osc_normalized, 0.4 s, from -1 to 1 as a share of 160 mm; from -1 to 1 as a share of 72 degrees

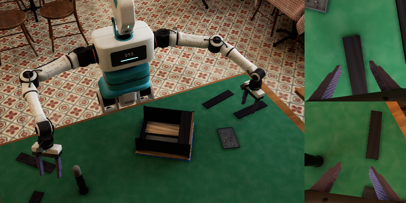R 532 -551 872, 29 -16 -94, -50 -87 0, 79. L 456 648 803, 0 0 -100, -99 -12 0, 79. Base. Camera 1451 -347 2160, -66 24 -71, 36 93 -2

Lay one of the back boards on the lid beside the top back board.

[0.092, -0.499, -0.196, -0.054, -0.082, -0.003, -0.23, 0.000, 0.000, 0.000, 0.000, 0.000, 0.000, -0.23, 0.000, 0.000, 0.000]
